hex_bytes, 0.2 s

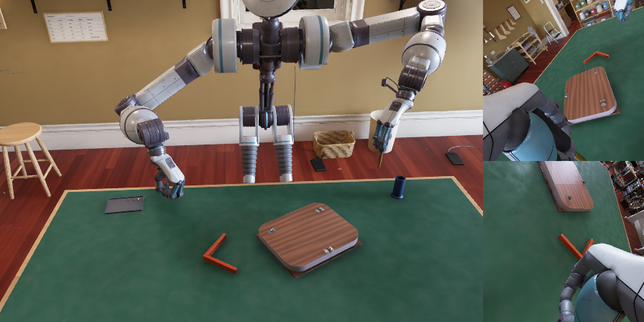R -303 900 1185, -34 93 -12, 83 24 -50, 0, tips 24 50 133, 28 65 135, 9 54 84. L 507 758 1303, -2 100 -2, 62 3 78, 23, tips 21 -38 153, 33 -81 154, 9 -81 154. Base. Camera 1795, -1 53 85, 100 3 0

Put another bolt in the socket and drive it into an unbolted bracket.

7D38CB69D80863D8A5FFF80080080080080080080080080091162F7918017ED87DEE9800800800800800800800800800800800800
